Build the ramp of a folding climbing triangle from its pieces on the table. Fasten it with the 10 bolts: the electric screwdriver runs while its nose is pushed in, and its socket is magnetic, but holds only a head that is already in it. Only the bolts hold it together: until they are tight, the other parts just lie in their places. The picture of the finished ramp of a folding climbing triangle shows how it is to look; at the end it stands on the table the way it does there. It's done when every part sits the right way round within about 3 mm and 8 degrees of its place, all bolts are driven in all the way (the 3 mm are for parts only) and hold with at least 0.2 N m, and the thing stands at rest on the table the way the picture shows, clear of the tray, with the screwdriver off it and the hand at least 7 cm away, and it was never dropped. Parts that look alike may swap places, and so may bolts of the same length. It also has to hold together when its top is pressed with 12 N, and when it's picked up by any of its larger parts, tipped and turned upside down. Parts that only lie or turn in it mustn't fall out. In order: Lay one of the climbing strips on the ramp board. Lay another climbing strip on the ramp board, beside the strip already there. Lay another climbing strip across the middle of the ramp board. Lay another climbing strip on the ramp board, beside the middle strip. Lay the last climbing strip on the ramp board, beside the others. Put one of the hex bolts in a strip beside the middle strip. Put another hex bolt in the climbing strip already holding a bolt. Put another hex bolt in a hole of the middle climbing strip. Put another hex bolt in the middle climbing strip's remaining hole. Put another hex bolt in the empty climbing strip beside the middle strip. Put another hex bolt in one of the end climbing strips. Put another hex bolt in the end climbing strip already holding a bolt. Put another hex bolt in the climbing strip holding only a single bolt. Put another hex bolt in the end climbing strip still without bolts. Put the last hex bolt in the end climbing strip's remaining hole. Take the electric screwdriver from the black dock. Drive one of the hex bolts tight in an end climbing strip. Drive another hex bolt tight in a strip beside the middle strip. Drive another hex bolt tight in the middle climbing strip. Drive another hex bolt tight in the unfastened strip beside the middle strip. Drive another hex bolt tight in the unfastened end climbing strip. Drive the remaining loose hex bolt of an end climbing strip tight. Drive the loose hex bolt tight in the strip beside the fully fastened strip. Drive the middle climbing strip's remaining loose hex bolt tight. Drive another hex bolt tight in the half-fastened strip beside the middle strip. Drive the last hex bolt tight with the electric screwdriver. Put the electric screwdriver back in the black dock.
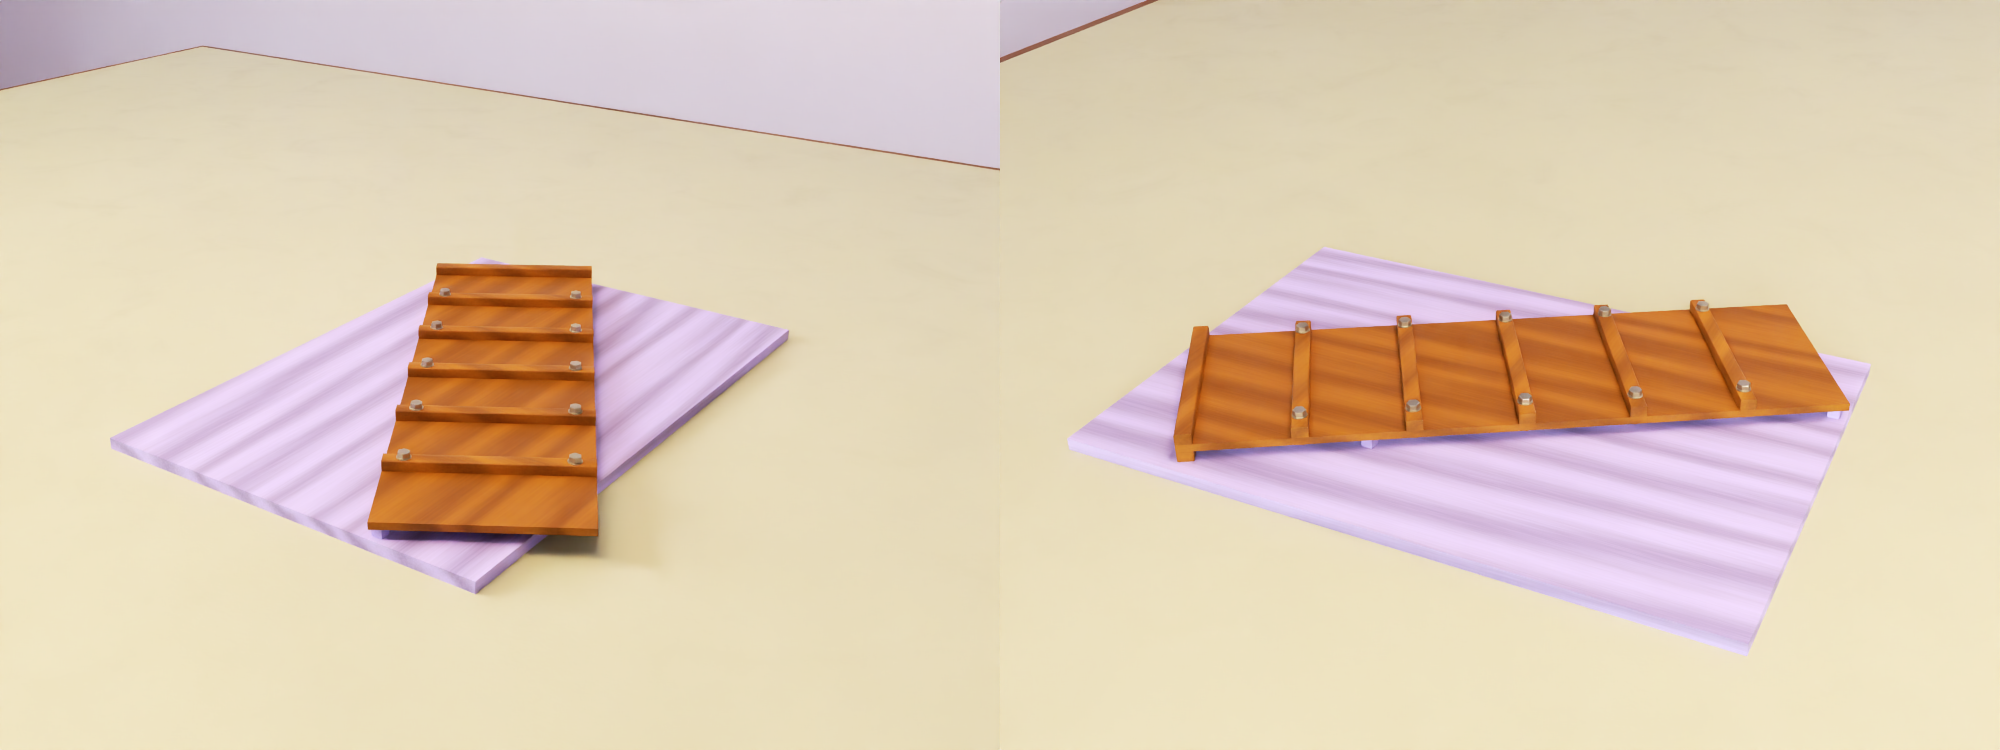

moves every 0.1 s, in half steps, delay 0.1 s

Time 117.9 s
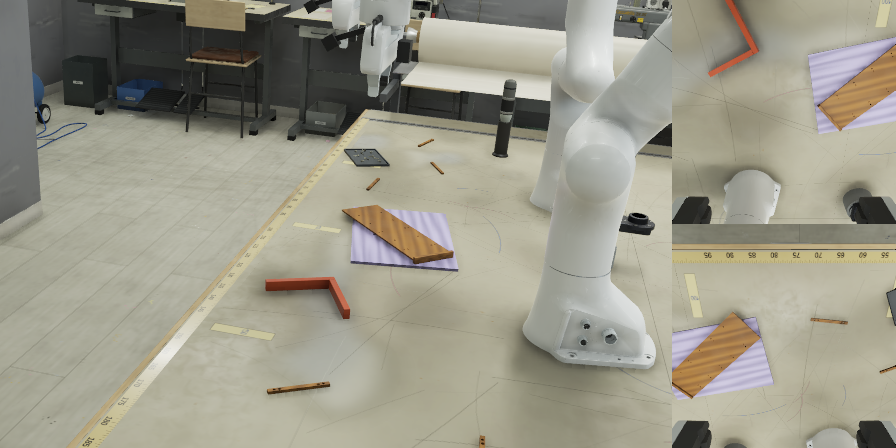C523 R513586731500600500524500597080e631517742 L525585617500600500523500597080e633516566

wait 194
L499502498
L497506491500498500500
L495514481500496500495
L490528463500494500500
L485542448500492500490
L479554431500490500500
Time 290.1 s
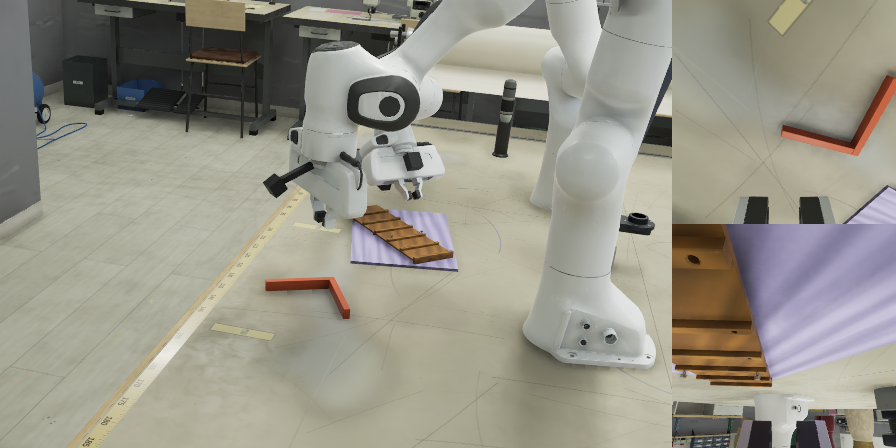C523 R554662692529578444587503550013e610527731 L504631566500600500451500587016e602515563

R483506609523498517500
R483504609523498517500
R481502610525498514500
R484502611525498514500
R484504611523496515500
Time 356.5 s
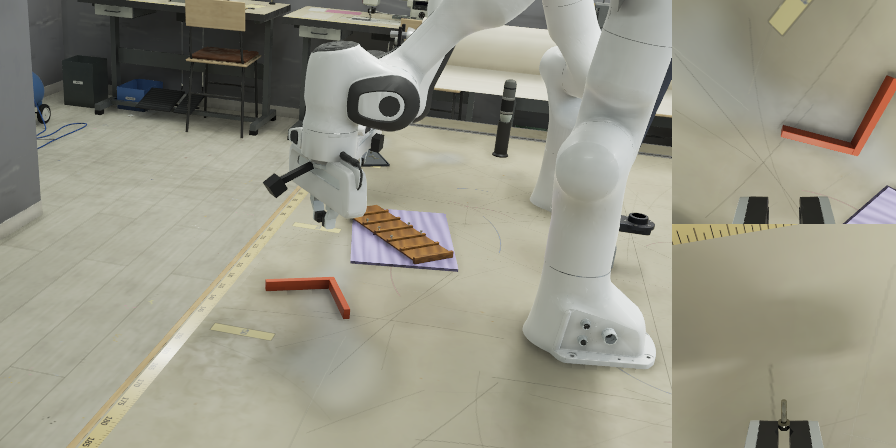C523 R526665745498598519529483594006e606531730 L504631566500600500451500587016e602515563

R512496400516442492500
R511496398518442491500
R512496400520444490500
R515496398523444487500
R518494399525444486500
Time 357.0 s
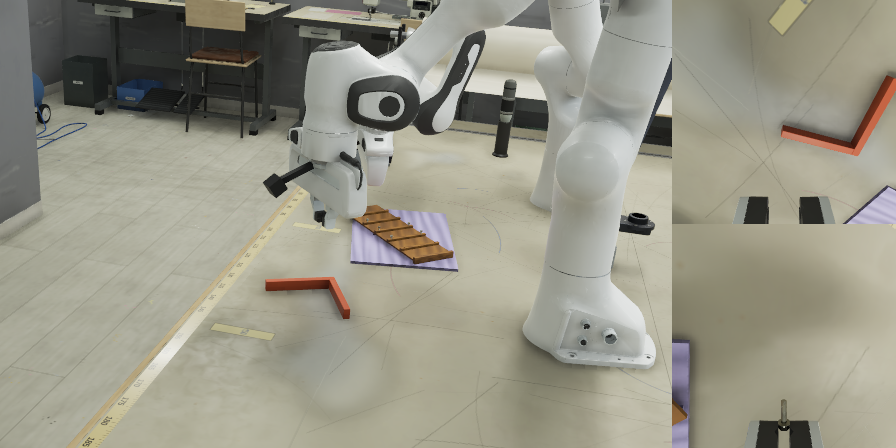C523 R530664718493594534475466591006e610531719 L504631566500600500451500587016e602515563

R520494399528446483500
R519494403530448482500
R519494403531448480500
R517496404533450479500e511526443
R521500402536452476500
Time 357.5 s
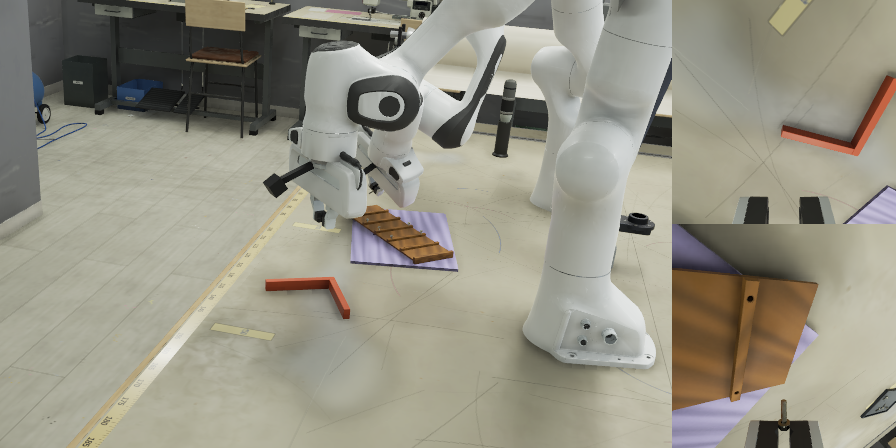C523 R535662693487584553431454555006e614535707 L504631566500600500451500587016e602515563

R526502405540454475500
R527500407541458472500
R528498409542460469500
R526496409544462469500
R525496407546464468500
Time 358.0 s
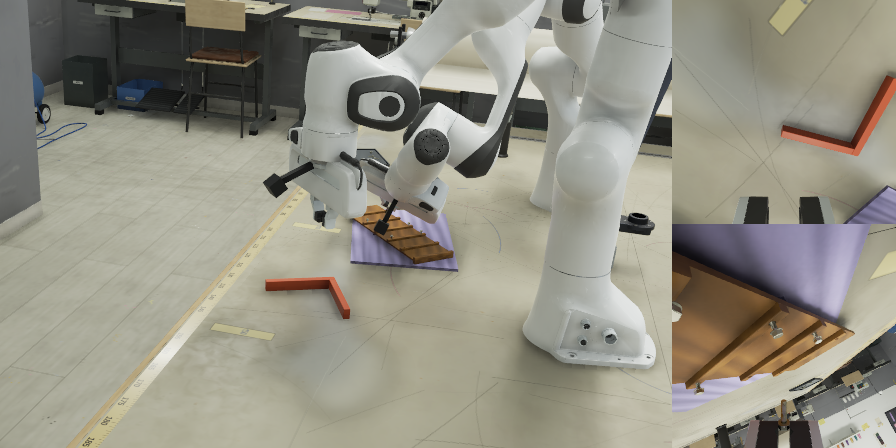C523 R541661668482564575406466506006e615547691 L504631566500600500451500587016e602515563

R524496410546470468500
R524498414544474469500
R522504428539480473500
R519516448531486480500
R510526471521492488500
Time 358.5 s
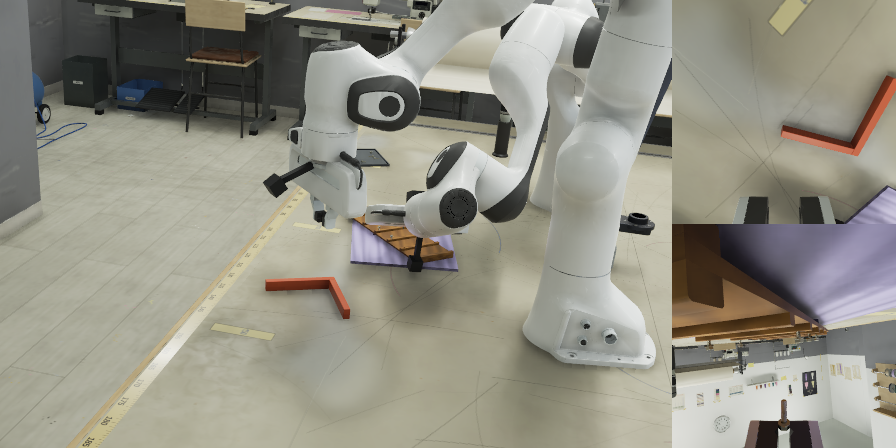C523 R547661648478540589403495478006e616569676 L504631566500600500451500587016e602515563

R501534487511496494500
R497534499
R496526501
R498514501
R498506501
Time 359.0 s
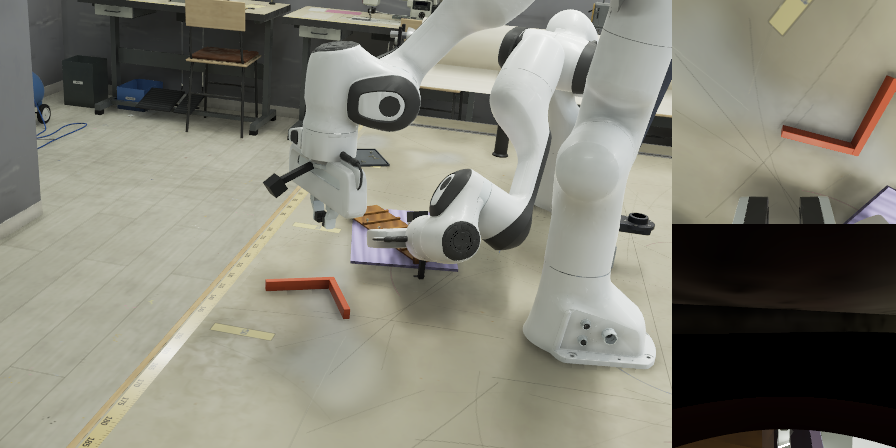C523 R548668646477536590403499476006e616577674 L504631566500600500451500587016e602515563

hold
hold
R500500500500498500500
hold
hold
hold
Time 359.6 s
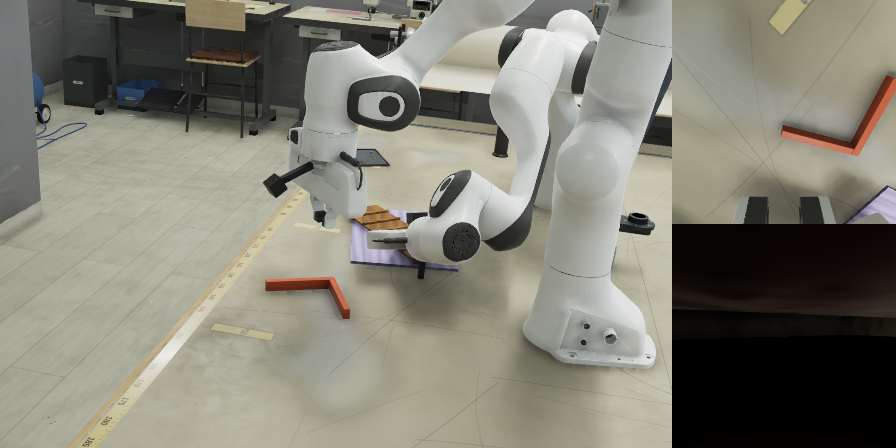C523 R547669646476537590403499475006e616577674 L504631566500600500451500587016e602515563

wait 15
R500502500
R501502502
R501504502
hold
R500504500
hold
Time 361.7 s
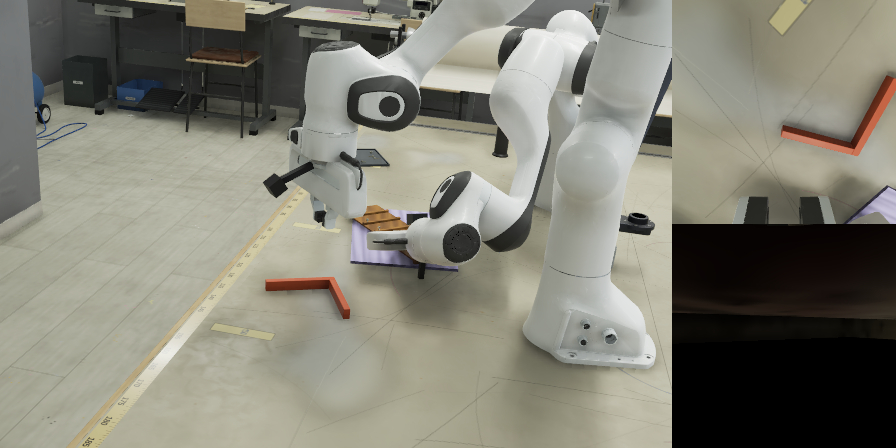C523 R548669646476537590403499475006e616577674 L504631566500600500451500587016e602515563

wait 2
R500500500
hold
R500502500
R498502501
R498504501
R500504500
hold
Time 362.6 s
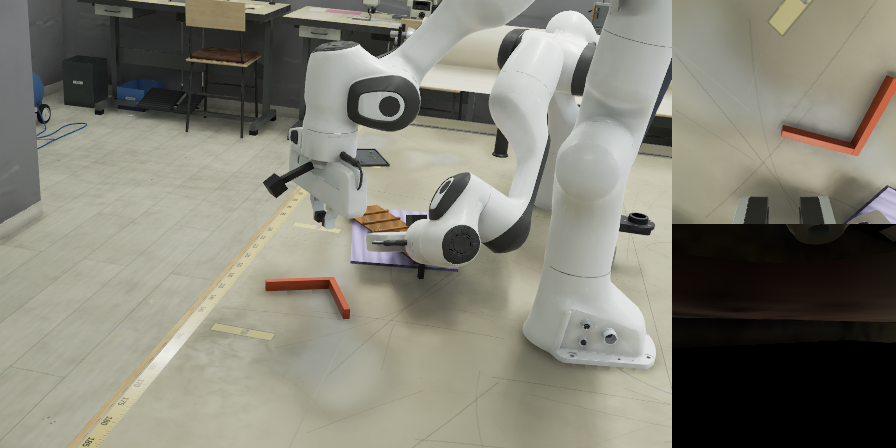C523 R547670646476537590403499475006e615578674 L504631566500600500451500587016e602515563

hold
hold
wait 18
R500500500500500500515
R500500500500500500507
hold
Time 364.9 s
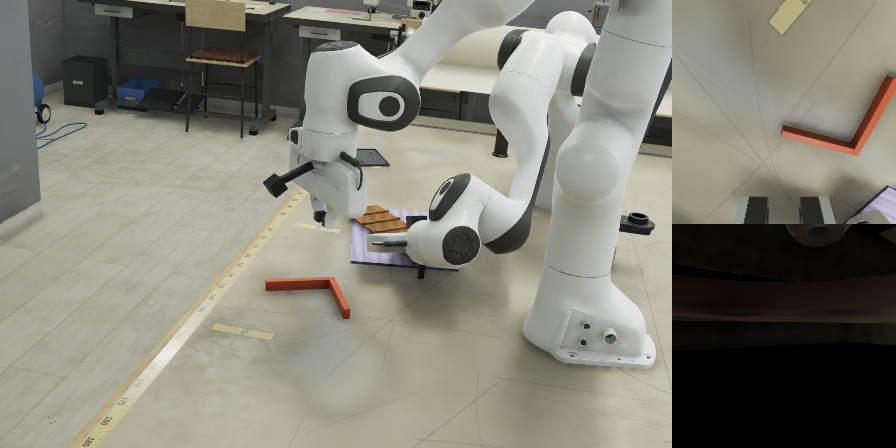C523 R547670646476537590403499475006e615578673 L504631566500600500451500587016e602515563

hold
R500498500
R500488500
R500474500
R501456502498502501500
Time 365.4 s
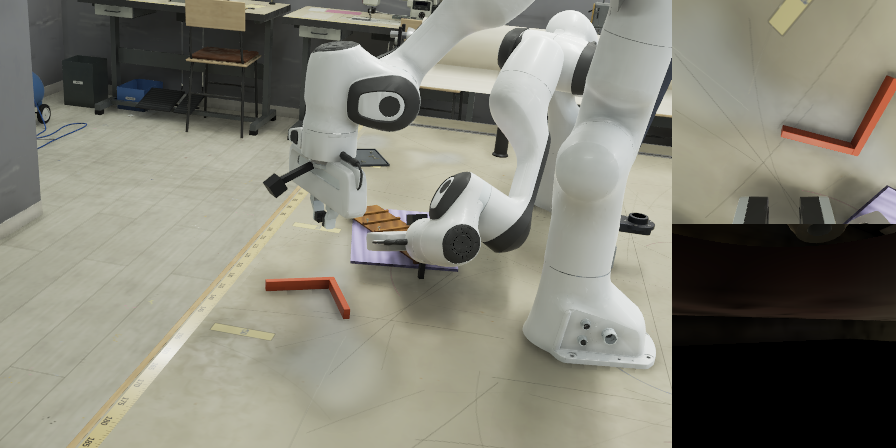C523 R547668646476537590403499475013e616576674 L504631566500600500451500587016e602515563

R499448509498504505500
R492454524490508514500
R489470545484514521500
R484480566477522530500e502428533
R481488580471528536500
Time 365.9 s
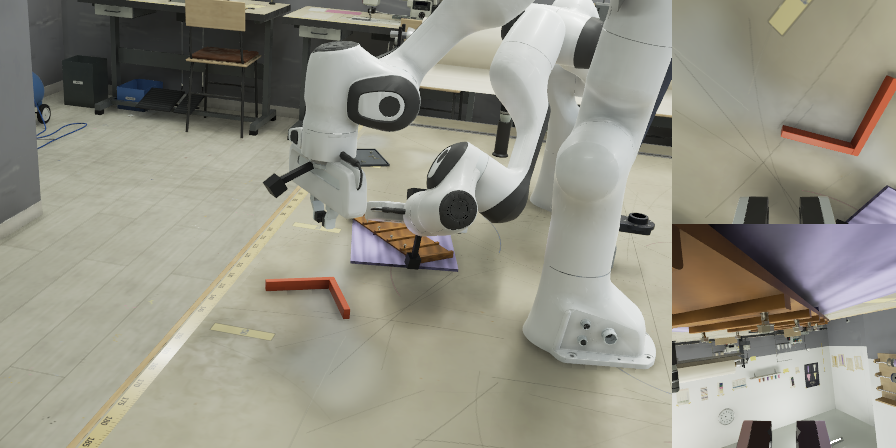C523 R545658655479543588403482486013e616561680 L504631566500600500451500587016e602515563

R478492589469530542500
R476492595469534542500
R477492594470536539500
R476492595470538539500
R478496596471538536500
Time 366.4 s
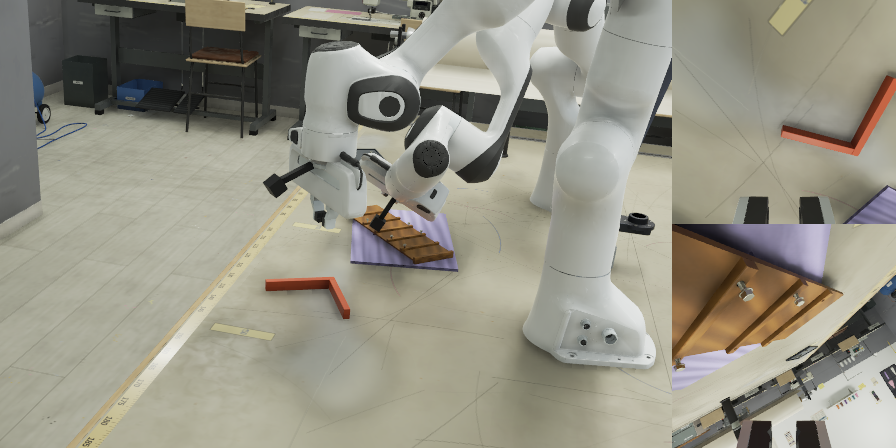C523 R539657680486559579419447525013e616544693 L504631566500600500451500587016e602515563

R478498600473538536500
R478500600475540535500
R481502599477542534500
R483502596476544533500
R483502596478544532500
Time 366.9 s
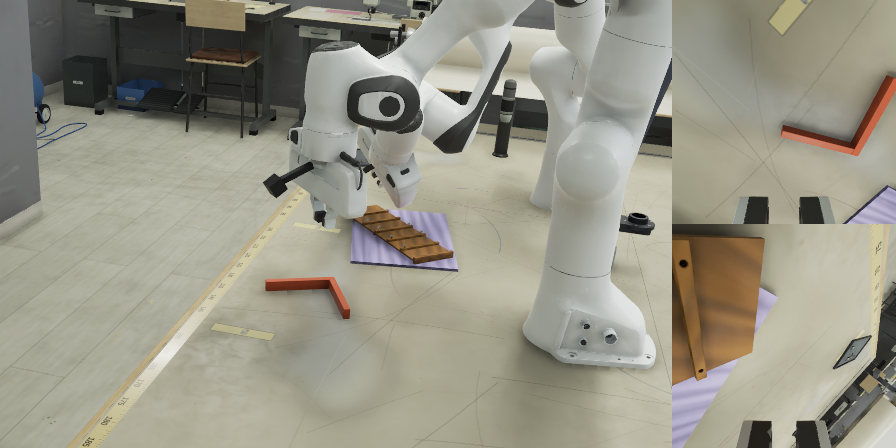C523 R534657706492573568456436563013e615534706 L504631566500600500451500587016e602515563

R483504598480546531500e496482536
R487506601479546529500
R487508601481548529500
R486508599481550529500
R489508596483548528500
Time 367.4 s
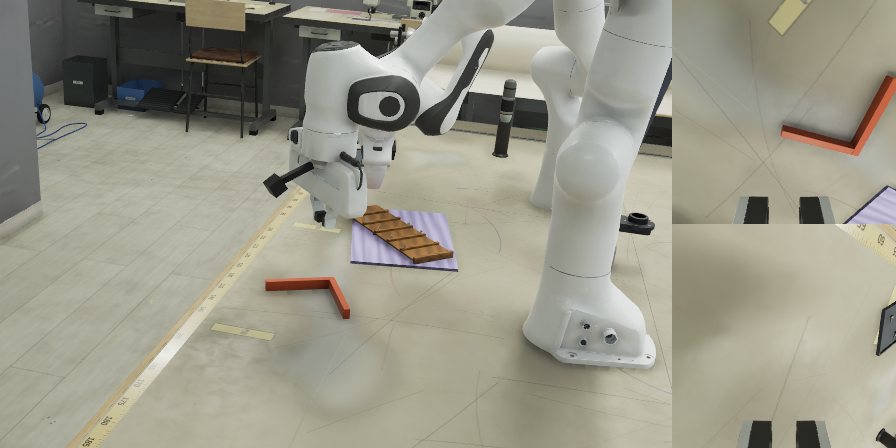C523 R530659732498583556507444583013e612531715 L504631566500600500451500587016e602515563

R490506600484550525500
R495508600483550523500
R497508601483552523500
R499508601485552523500
R501506600487552522500
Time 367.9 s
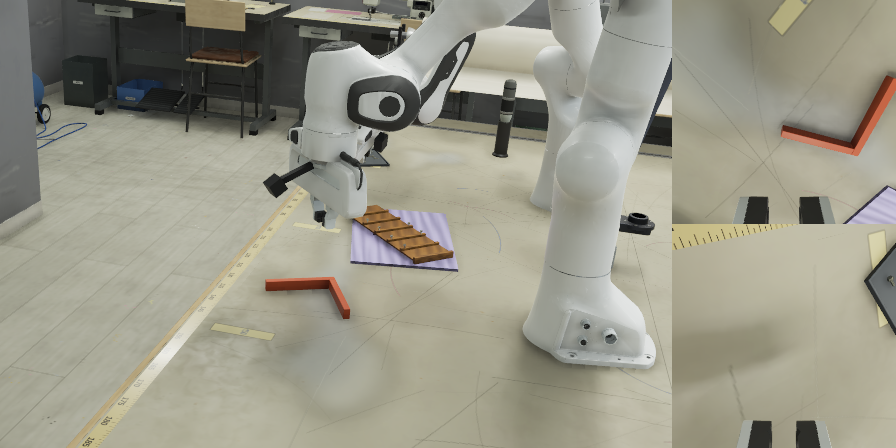C523 R529661758502590543557464574013e607531725 L504631566500600500451500587016e602515563

R501506600486552520500
R504506601485554518500
R506510602487554518500
R508512602487554518500
R510512601489554515500
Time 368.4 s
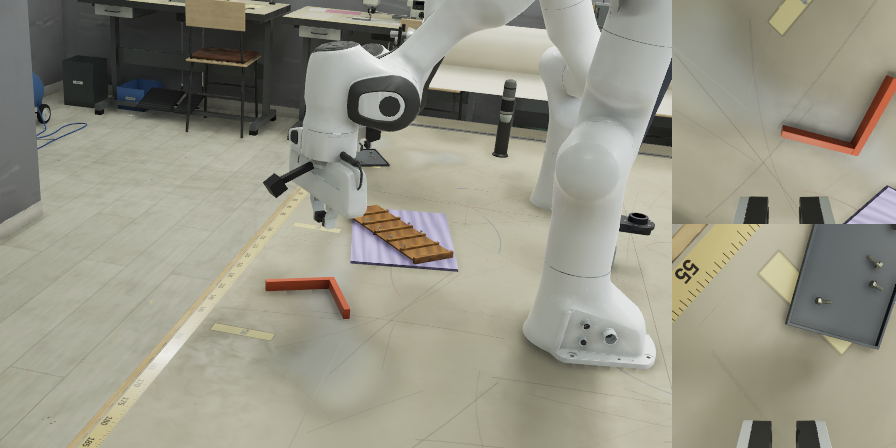C523 R530663785504596529591484539013e602533736 L504631566500600500451500587016e602515563

R513508602489556515500
R516508601488556513500
R518508600488556513500
R517510592489552511500
R520514582490546508500
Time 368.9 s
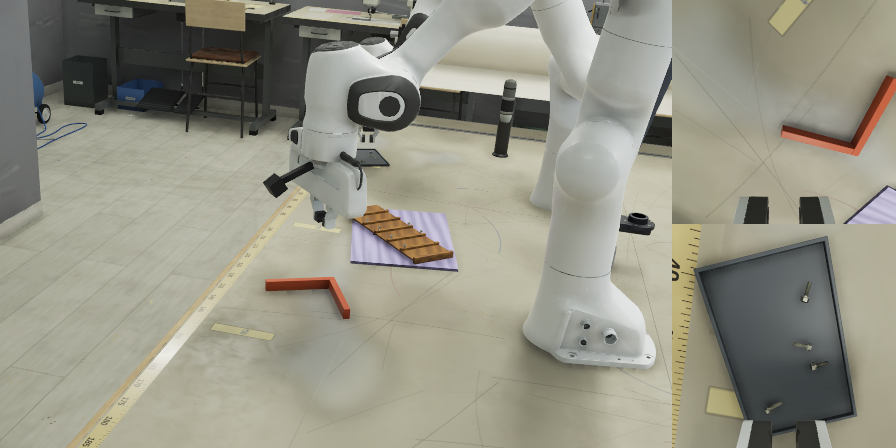C523 R534666811504599517599497490013e598537750 L504631566500600500451500587016e602515563

R517518564492536507500
R513524546495526504500
R507532525497512503500
R504536511500504500500
R501528502
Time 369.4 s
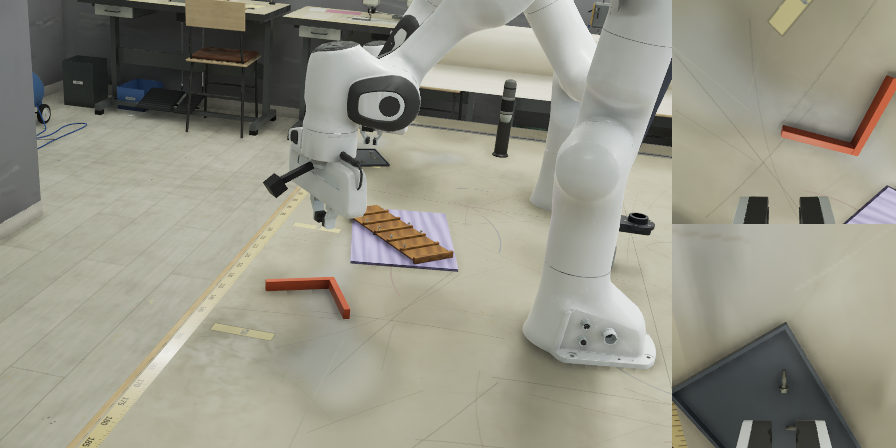C523 R537673822504599511595500470013e594542757 L504631566500600500451500587016e602515563

R497518497
R500508500501500502500
hold
hold
hold
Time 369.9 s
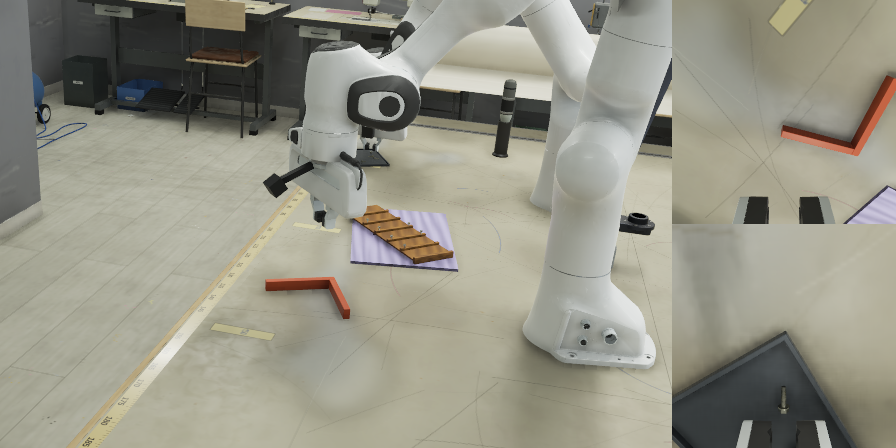C523 R537675822504599512595500470013e592544758 L504631566500600500451500587016e602515563

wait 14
R500502500
R500506500
R501510502
R501512502
R500510500
R499506498
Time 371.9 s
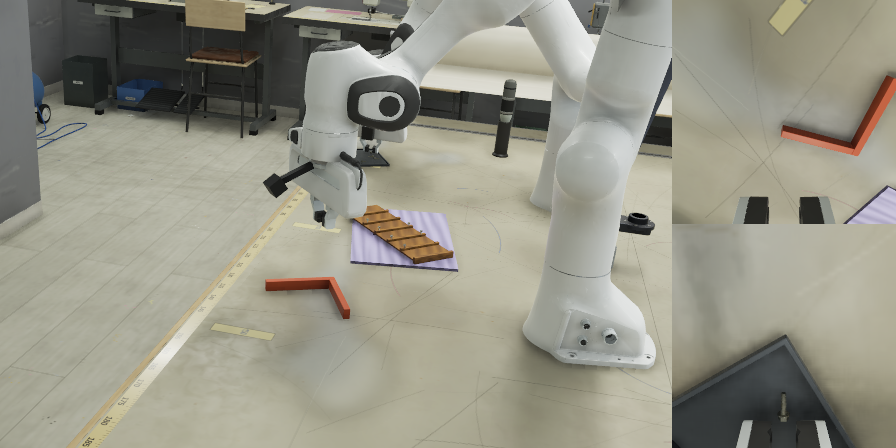C523 R537677822504599511595500470013e591545758 L504631566500600500451500587016e602515563

R500504500
R500504500
R500504500
R500504500
R502504499500500500487
